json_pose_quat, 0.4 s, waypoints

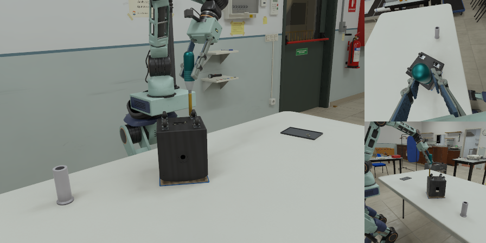R 542 -201 1086, 15 -56 -82, -97 -26 0, 35. Base. Camera 1351 -810 1216, -79 55 -28, 59 81 -5
{"arm": {"position": [0.542, -0.201, 1.086], "rotation": [0.185, 0.756, -0.580, 0.239], "gripper": 0.035}, "base": [0.000, 0.000, 0.000]}

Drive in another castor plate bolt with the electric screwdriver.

{"arm": {"position": [0.544, -0.202, 1.087], "rotation": [0.185, 0.756, -0.580, 0.238], "gripper": 0.025}}
